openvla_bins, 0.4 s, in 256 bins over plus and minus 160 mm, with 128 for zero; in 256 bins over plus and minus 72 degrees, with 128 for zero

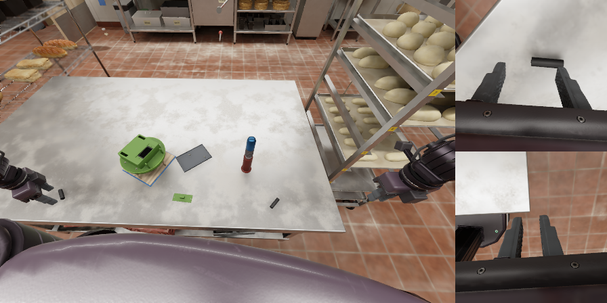R 452 138 509, 0 58 82, 100 0 0, 20. L -683 167 650, 0 58 82, -65 -62 44, 62. Base. Head 10 55. Camera 690, 0 -57 -82

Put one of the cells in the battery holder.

128 128 128 128 128 128 47 123 126 146 128 128 129 133 128 128 128 128 128
